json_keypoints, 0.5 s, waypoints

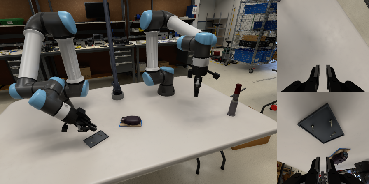R 474 -210 99, -6 66 -75, -99 5 13, 12. L 527 357 224, 0 0 -100, 77 -64 0, 14. Camera 1144 -149 581, -87 25 -43, 30 95 -4
{"right": {"points": [480.8, -289.3, 188.5, 489.8, -210.7, 96.8, 457.8, -209.0, 100.8]}, "left": {"points": [526.8, 357.1, 343.8, 540.4, 346.5, 223.8, 514.3, 368.3, 223.8]}}

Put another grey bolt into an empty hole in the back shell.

{"right": {"points": [471.1, -331.9, 128.6, 499.7, -242.7, 51.8, 467.7, -238.4, 51.7]}, "left": {"points": [526.9, 357.0, 343.8, 540.4, 346.6, 223.8, 514.3, 368.4, 223.8]}}
